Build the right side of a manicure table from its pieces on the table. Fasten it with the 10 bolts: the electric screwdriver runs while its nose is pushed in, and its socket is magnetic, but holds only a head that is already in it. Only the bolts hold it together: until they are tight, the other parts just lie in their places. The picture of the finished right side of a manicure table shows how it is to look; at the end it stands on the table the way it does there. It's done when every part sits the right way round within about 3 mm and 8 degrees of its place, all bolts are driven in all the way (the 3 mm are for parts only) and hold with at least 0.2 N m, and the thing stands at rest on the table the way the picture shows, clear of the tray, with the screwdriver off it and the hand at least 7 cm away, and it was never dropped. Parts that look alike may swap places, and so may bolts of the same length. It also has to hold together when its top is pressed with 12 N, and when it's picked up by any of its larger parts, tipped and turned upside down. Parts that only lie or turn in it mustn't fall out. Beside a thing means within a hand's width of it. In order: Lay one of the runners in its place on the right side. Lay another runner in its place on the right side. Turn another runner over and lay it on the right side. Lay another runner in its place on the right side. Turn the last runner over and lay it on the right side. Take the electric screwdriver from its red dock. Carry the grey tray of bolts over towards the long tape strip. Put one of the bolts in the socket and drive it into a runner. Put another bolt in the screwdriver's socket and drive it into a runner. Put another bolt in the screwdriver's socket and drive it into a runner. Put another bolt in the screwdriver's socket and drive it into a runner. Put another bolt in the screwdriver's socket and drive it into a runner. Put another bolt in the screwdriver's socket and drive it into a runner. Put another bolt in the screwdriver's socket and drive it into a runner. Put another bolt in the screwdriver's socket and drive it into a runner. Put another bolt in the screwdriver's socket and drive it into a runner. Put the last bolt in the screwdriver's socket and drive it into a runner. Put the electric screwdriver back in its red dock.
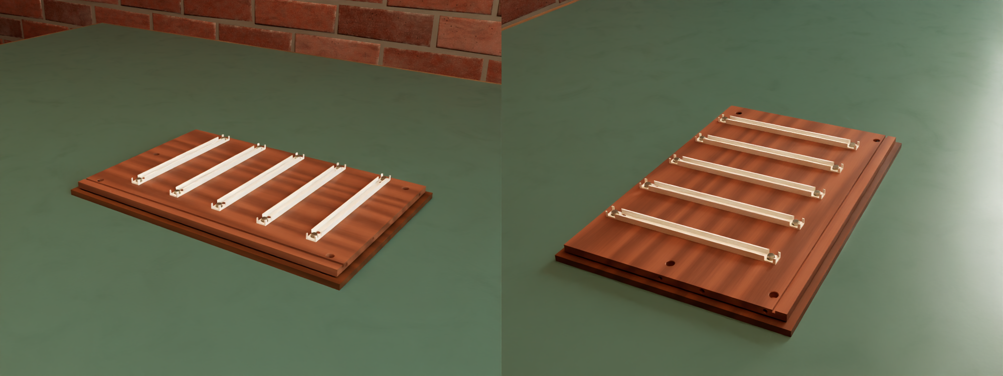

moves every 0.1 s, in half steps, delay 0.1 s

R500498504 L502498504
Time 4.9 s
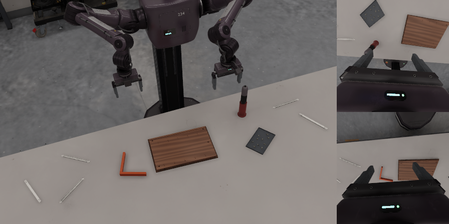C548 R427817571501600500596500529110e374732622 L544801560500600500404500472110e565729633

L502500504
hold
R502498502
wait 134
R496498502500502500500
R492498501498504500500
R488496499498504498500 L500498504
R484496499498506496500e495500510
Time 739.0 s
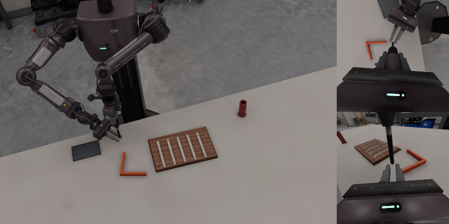C548 R410869541584528454452500412016e300798593 L409832541498600500518500598031e469731580

hold
hold
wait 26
R496498504
R491496509 L502494502
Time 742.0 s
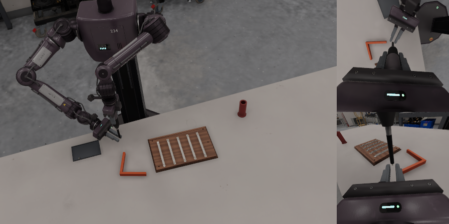C548 R409869541584528454452500412014e300798593 L409832541498600500518500598031e469731580

R483492513 L500492502
R475488514 L502490504
R465490515502498504500 L506492503500494500500
R459494513505498510494 L514494503500486500500
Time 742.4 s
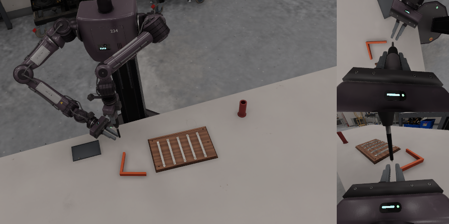C548 R404867544584529454452500412014e296796595 L410831541498600500518500598031e469731580

R454500504508498521500e474456506 L528500504500472500500
R451506492511498531500 L543504507500458500500
R446512482513498541500e481452508 L557510507500444500500
R438516479518496549500 L565516509500432500500
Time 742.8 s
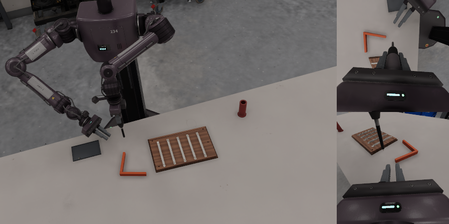C548 R393868543578547458453497412009e290786598 L416832542499600500491500600031e475733581

R430516478520494553500 L567520507500428500500
R424516474520494553500 L567518507500432500500e551520510
R423514472522494552500 L569514506500438500500
R426512474522492552500 L571512508500446500500
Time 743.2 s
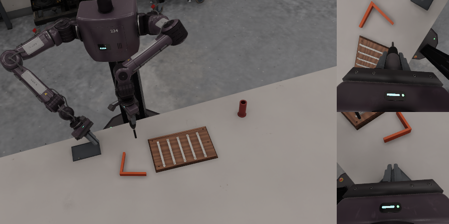C548 R378872537555578470459494409006e289775596 L431836543499600499442500581031e488737582

R432512473522492552500 L579510508500460500500
R434514475524492550500 L583508505500476500500e552510528
R436514477524492548500 L575510504500488500500
R440514479522492544500 L561512505
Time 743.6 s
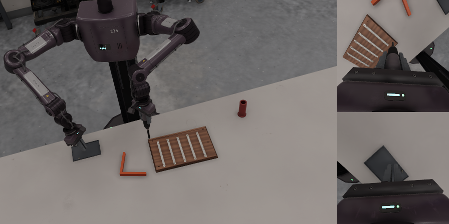C548 R362876531522597488467496406006e299768585 L449839543499600499422500563031e501740588

R453516484517494535500 L541516507
R465518489512496523500 L520516504
R480520496505498514500 L508516505e506522496
R492518501 L500512504
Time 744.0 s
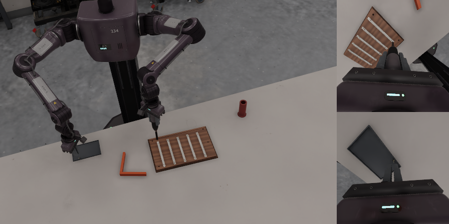C548 R352880528500600500471500404006e313766576 L457843544499600499422500562031e507743592

R498510502 L498510502
R500504500500500500500 L498506502
L498504502
hold
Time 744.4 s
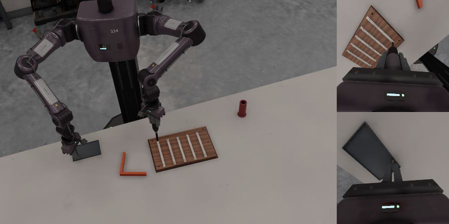C548 R352882527498600500471500404006e315768575 L456846544499600499422500562031e507746591

L500498502
hold
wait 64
R498498502500502500494
R498498502500510500500 L500498502
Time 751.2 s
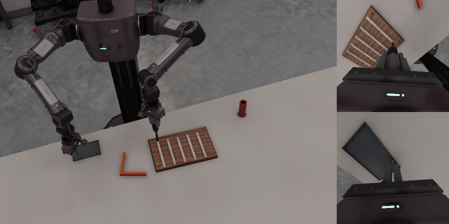C548 R352882527498600500471500404006e315768575 L456847544499600499422500562031e507746591

R500498502500522500500 L498502502
R502498500500538500500 L498504504
R500498498498552500500 L498504504
R500498496498566500500 L500504504
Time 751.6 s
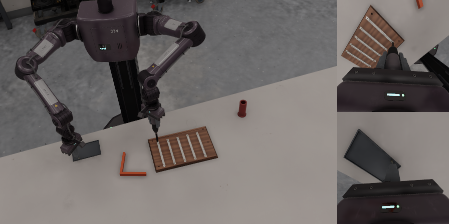C548 R352882527499600501451500413000e315769575 L456848544499600499422500562031e507746590

R502498494498574500500 L500504502
R502498496500574500500 L500502502
R502498496500574498500
R502498494498576498500
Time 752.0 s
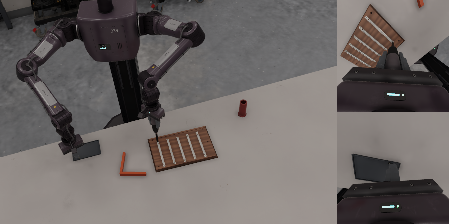C548 R352882525499600501412500453000e314773576 L456849544499600499422500562031e507747590

R502498496498576500500e506514498 L498498502
R502496496498576500500
R502498496500574500500
R500500496500568500500
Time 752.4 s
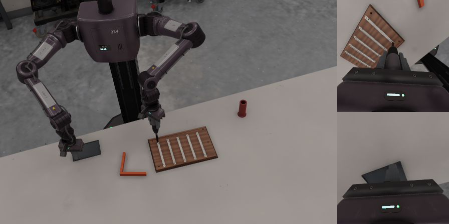C548 R353881523500600500400500510000e313777576 L456849544499600499422500562031e507748590

R502504498500558500500
R500508498500542500500
R502512500500526500500
R500512502
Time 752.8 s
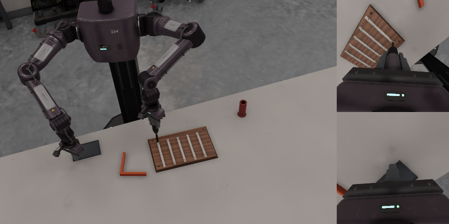C548 R353883522500600500412500548000e313780576 L456849544499600499422500562031e507748590

R500510502498502500500
R500506504
R500504506
R503502508
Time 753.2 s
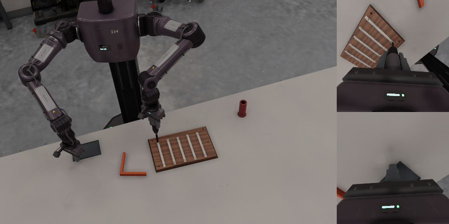C548 R353885522500600500413500550000e314782576 L456849544499600499422500562031e507748590

R505502510
R505500512
R505498512
R505498512
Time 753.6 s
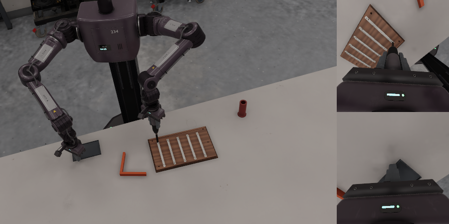C548 R354886524500600500413500550000e313783577 L456849544499600499422500562031e507748590

R505498512
R505498514
R503496512
R503492510
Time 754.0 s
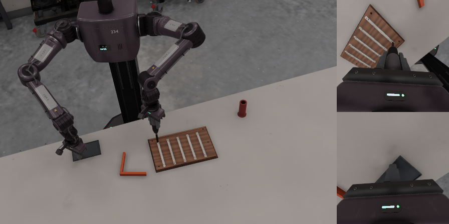C548 R355886526500600500413500550000e313783577 L456849544499600499422500562031e507748590

R500488506500496500514
R500486504500488500508
R500486504500474500500
R498488504500456500500
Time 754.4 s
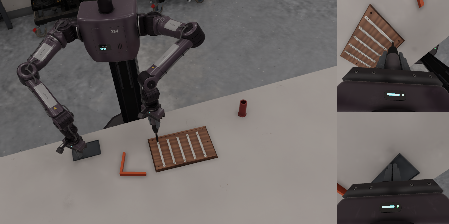C548 R356884527500600500410500544009e312781578 L456849544499600499422500562031e507748590

R497492506500442500500
R499496508502432500500e509480493
R499496510502428500500
R499496508500426500500
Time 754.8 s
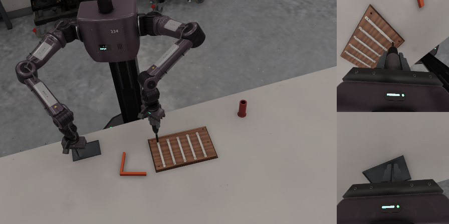C548 R355882528500600501400500498006e312778577 L456849544500600499422500562031e507747590

R497498508500424500500
R497498508500424500500
R499498508500424500500
R499498508500424500500
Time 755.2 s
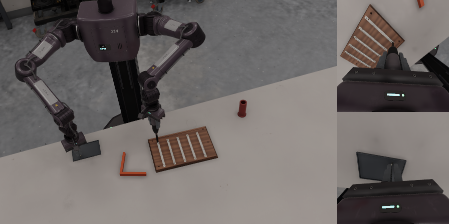C548 R355882530499600500418500443006e312774576 L456849544499600499422500562031e507747590

R499496508500428500500
R497498508502436502500e515482491
R497498506502446502500 Le500502498
R498498504500462500500
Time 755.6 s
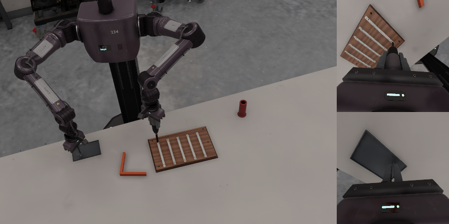C548 R355882531498600501458500409006e313770575 L456849544500600499422500562031e507748590

R500498502500478500500
hold
hold
hold
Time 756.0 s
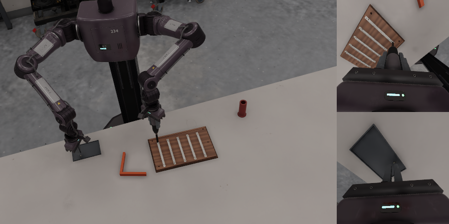C548 R355882531498600501471500404006e315767575 L456849544499600499422500562031e507748590

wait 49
R498500502500498500500
R496502502
R496504502500496498500 L500498504
R494508500 L500500504
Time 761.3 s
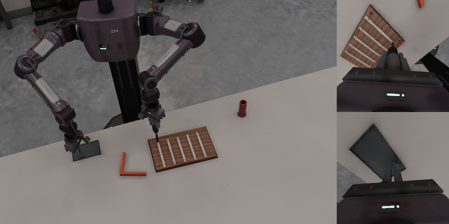C548 R354883531498600501472500404006e315767575 L456849544499600499422500562031e507748590

R494512500500496500500 L500502502
R496512500500494500500 L498504502
R498512498 L498506504
R500510500498498500500
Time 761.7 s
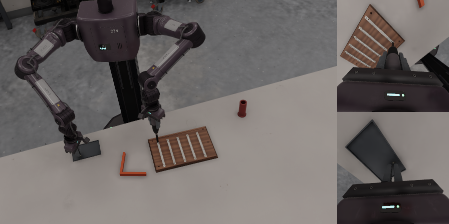C548 R353885531499600501476500403006e315769575 L456850544500600499422501562031e507748590

R500506502 L500506504
R500502502
R500502502
R500502502
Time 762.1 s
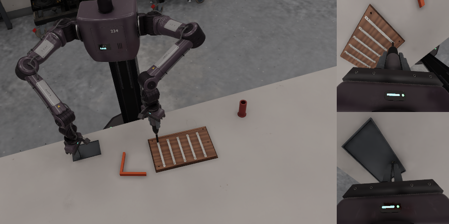C548 R353887531499600500477500403006e315770574 L456850544500600498422501562031e507748590

hold
R500502500
hold
hold
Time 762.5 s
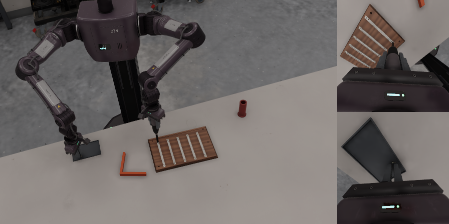C548 R353887531499600500477500403007e315770574 L456850544500600498422501562031e507748590

L498504502500500502500
hold
hold
R500502500500500500500
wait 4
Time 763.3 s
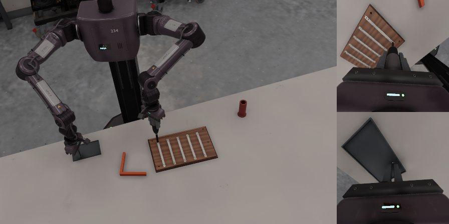C548 R353887531499600500477500403007e316770574 L456850544500600498422501562031e507748590

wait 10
R500502502500500500494
hold
hold
hold
hold
hold
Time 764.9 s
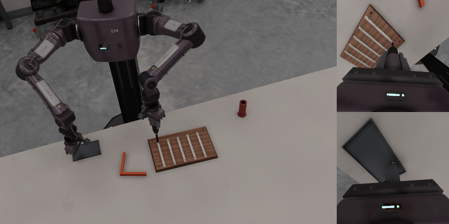C548 R353887531499600500477500403000e316770574 L456850544500600498422501562031e507748590

hold
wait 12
R500502500500500500514
R500502500500500500510
hold
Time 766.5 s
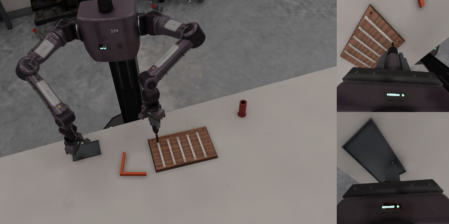C548 R353887531499600501477500403000e316770574 L456850544500600498422501562031e507748590

hold
hold
hold
hold
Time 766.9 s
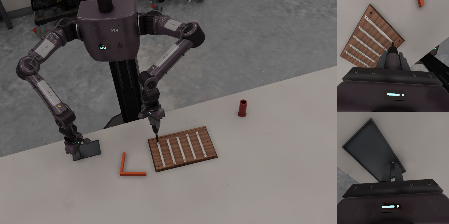C548 R353887531499600501477500403010e316770574 L456850544499600498422501562031e507748590

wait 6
R498498502
R498494502
R498488500
R500482502
R500480502
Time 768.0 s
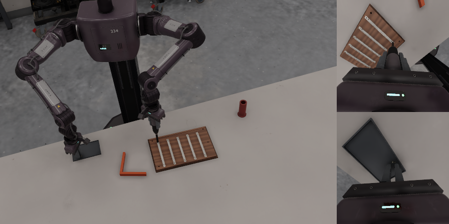C548 R353886531499600500477500403010e315769574 L456850544500600499422501562031e507748590

R500482502500500500503
R500486502
R500492502
hold
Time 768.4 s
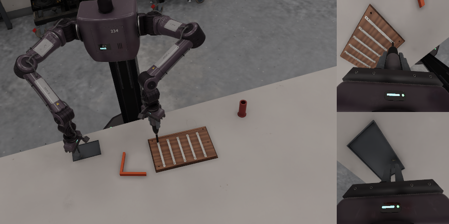C548 R353882531499600500477500403010e314767575 L456850544500600498422501562031e507748590

R500498502500500500495
hold
hold
hold
hold
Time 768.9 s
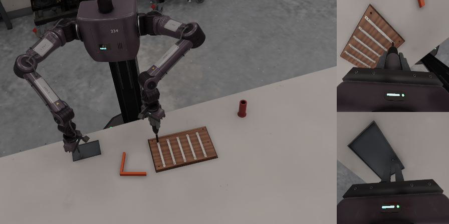C548 R353882531499600500477500403006e314767575 L456850544500600498422501562031e507748590

hold
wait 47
R498498502500504500504
R500498502500514500500
R500500500498528500500
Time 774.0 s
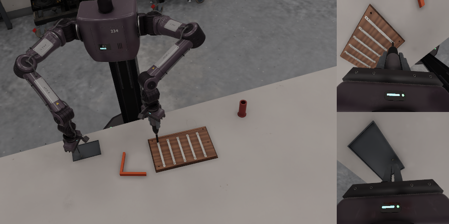C548 R353882531499600500474500403006e314767575 L456850544500600498422501562031e507748590

R500500500498544500500
R500498500498558500500
R500498500500568500500
R500498498500574500500
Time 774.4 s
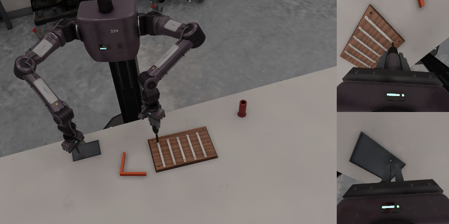C548 R353882530499600500440499420010e313770576 L456850544500600498422501562031e507748590

R500500500498578500500
R500500502498578500500
R500498502498576500500
R500498500498576500500
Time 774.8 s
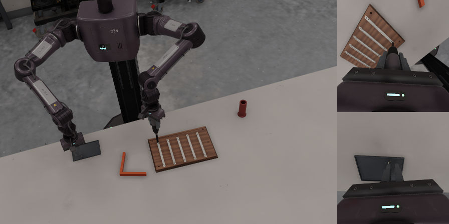C548 R353882530499600500405499467010e311774577 L456850544500600498422501562031e507748590

R500500500498576500500
R500500500500576500500
R502498498500576500500
R502498500498576500500
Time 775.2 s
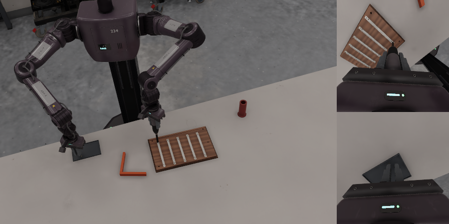C548 R353882529499600500403499526010e310778578 L456850544500600498422501562031e507748590

R502500500498576500500e506512500
R502500500498578500500
R502500500498578500500
R502498500500576500500
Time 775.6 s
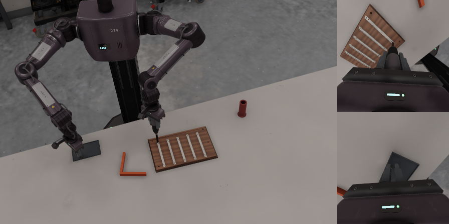C548 R354882529499600499435500576010e309781579 L456850544500600498422501562031e507748589

R502498500500576500500
R502498500498576500500
R500500500498576500500
R502498500498576498500
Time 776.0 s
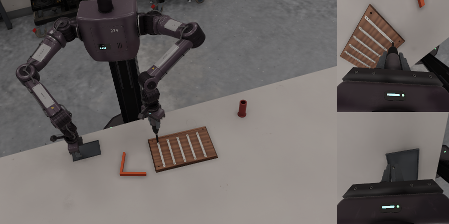C548 R354882528499600499489501599010e309785580 L456850544500600498422501562031e507748589

R500498500498576498500e504510500
R500500500500578500500
R500500500500578500500
R500498500498576500500
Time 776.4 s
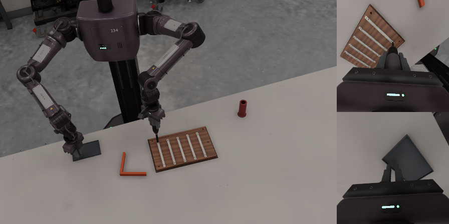C548 R354882528499600499547501588010e309788581 L456850544500600498422501562031e507748589

R500498500498576500500
R500498500498576498500e504498496
R502500500498576498500
R502498500498576498500
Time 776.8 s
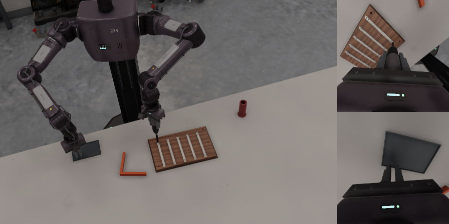C548 R354882528499600498588501547010e309790582 L456850544500600498422501562031e507748590

R500500502500578498500e507498493
R500498500500578500500
R502496498498576500500
R502500502498572498500e506508500
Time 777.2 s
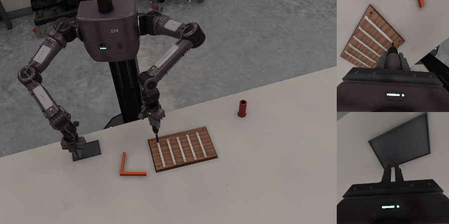C548 R354882527499600498599501489010e310790581 L456850544500600498422501562031e507748590

R500500502500564498500
R500498500500550498500
R502498500500532500500
R500498502500518500500
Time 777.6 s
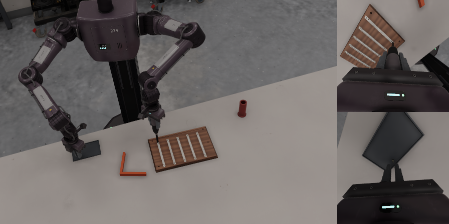C548 R355882527499600498585500448010e310792582 L456850544500600498422501562031e507748590

hold
hold
hold
hold
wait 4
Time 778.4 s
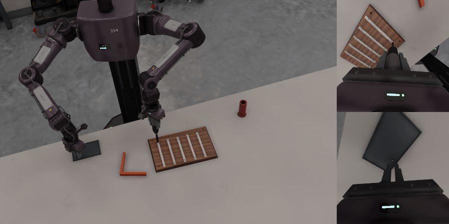C548 R355882527499600498582500443010e310792582 L456850544500600498422501562031e507748590

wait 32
R502500502
R502500504
R503502508500498500500
R505504514500496500500
R509506517498494500500
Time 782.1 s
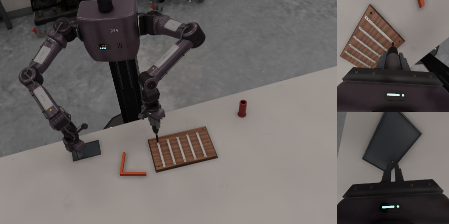C548 R355883528499600498583500444010e310792582 L456850544500600498422501562031e507748590

R509508517498494500500
R507510513500496500500
R505510510
R502510506
